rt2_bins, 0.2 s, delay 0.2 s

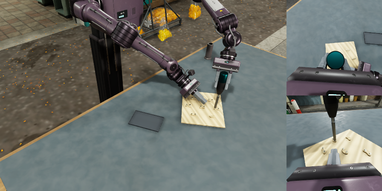R 643 63 22, 87 14 -47, 15 -99 0, 0. L 711 60 157, 26 -51 -82, -89 -45 0, 35. Base. Camera 1070 -746 772, -57 52 -64, 68 73 -1

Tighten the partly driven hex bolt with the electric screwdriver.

0 128 128 128 128 128 128 255 128 128 125 128 128 128 255 128 128 128
